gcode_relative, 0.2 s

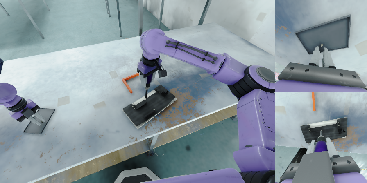R 518 -111 200, 4 2 -100, 51 -86 0, 37. L 468 463 29, -16 -19 -97, 76 -65 0, 15. Base. Camera 125 -10 631, 61 -8 -78, -14 -99 0

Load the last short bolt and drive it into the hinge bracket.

T1 G91 G1 X0.0 Y0.0 Z0.0 A0.0 B0.0 C0.0 S0.7
T2 G91 G1 X-0.1 Y0.2 Z-4.8 A0.0 B0.0 C0.0 S12.0
